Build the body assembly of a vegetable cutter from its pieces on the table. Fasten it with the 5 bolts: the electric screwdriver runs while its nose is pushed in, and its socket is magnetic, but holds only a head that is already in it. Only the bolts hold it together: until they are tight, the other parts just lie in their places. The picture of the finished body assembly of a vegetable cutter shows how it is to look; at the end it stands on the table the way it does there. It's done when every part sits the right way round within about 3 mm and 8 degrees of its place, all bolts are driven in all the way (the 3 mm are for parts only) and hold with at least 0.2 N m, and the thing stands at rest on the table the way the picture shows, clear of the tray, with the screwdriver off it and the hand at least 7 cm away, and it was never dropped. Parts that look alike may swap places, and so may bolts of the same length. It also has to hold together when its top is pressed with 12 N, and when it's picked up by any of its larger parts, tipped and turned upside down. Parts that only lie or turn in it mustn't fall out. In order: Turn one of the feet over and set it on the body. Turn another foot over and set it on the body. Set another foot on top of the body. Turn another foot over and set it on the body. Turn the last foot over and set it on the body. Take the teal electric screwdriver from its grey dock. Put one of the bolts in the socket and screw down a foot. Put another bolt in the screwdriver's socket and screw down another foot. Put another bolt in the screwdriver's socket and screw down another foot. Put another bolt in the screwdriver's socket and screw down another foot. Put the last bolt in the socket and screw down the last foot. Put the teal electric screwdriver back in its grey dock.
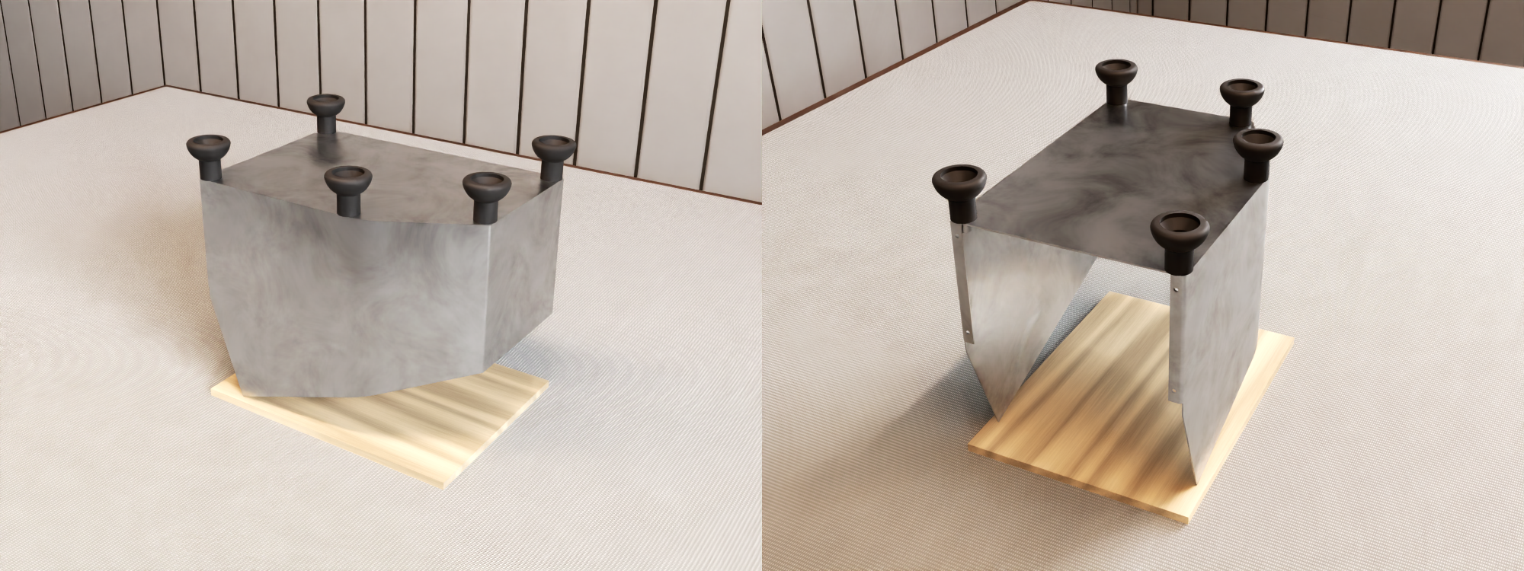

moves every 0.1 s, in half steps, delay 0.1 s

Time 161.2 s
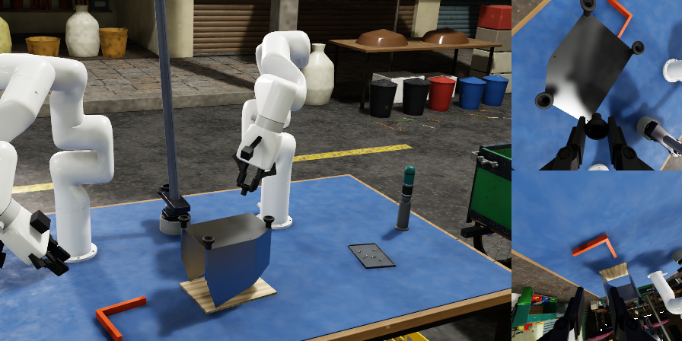C520 R401672559556579526482481596034e382582641 L506651644473595486410480539029e525582759

R415534434483494527500 L511512524519496464500
R413534435483494527500e511518460 L511520522518496468500
R412536434483494527500 L507534516512496479500
R415538434484494526500 L505542509507498488500
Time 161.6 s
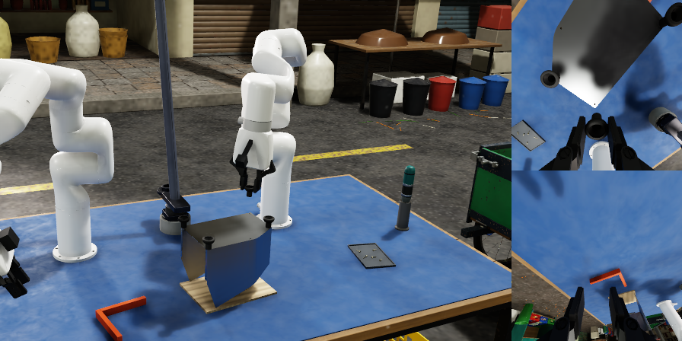C520 R383679546538590519480488597034e383585632 L508655649496600498406497534029e523581756

R412538437484494526500 L502536504
R411534439483494527500 L498522499
R415532439485494529500 L498510499
R417534441485494529500
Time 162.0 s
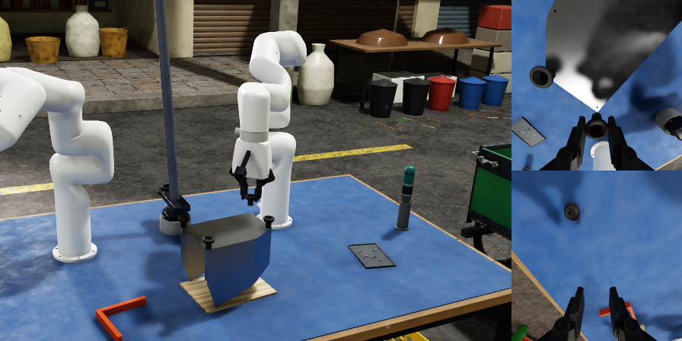C520 R365687533520597510477495597034e384590623 L509661649499600500406499533029e522581754

R412536440485494529500
R421540444486494524500
R449552461490496515500
R474558479494498511500
